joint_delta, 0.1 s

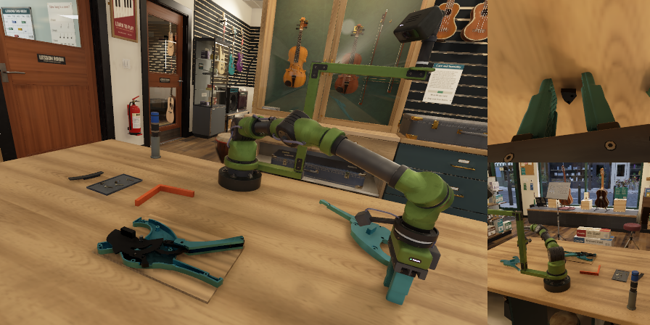R joints -42 74 40 38 -66 91 -50, 356 489 13, 0 1 -100, -100 2 0, 30. Camera 854 318 388, -89 -32 -31, -37 93 9

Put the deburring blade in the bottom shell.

R499502499498500499499500
